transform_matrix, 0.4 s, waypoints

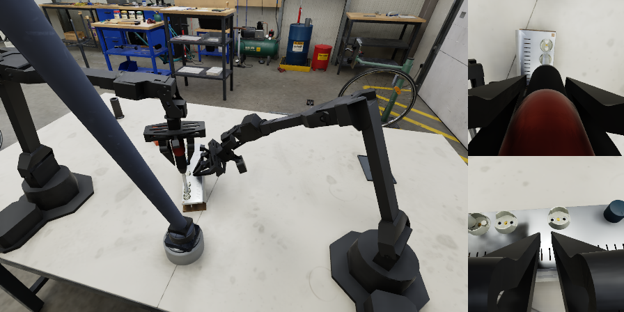R 231 56 52, -26 66 -71, 93 38 0, 10. L 150 59 167, 0 -2 -100, -39 92 -2, 34. Camera -310 -211 571, 77 20 -60, 26 -97 1
right matrix: -0.268 0.927 -0.263 0.231 0.653 0.376 0.658 0.056 0.709 0.004 -0.706 0.052; gripper: 0.010
left matrix: -0.923 -0.385 0.001 0.150 -0.385 0.923 -0.022 0.059 0.008 -0.020 -1.000 0.167; gripper: 0.034

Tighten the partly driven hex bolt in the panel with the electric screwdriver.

right matrix: -0.276 0.923 -0.268 0.232 0.656 0.385 0.649 0.055 0.703 0.003 -0.712 0.052
left matrix: -0.923 -0.385 -0.004 0.150 -0.385 0.923 -0.015 0.059 0.009 -0.012 -1.000 0.167; gripper: 0.024
